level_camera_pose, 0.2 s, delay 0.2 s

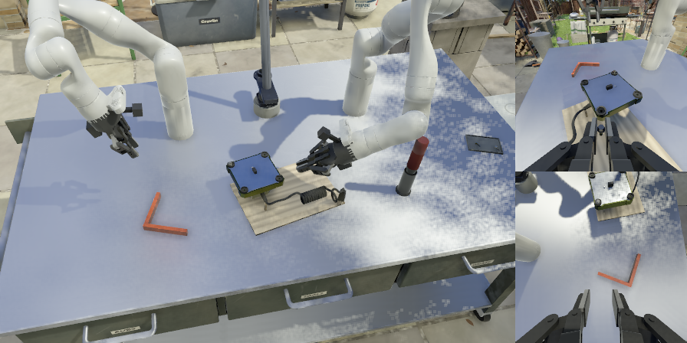R -342 823 838, 34 94 7, 20 1 -98, 31. L 137 900 841, -84 54 5, 7 1 100, 11. Camera 1064, 0 74 67, 100 0 0
R415706460534594507520501402031 L534725460416554505507501600011

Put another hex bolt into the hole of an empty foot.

L525728461416554505507502600005
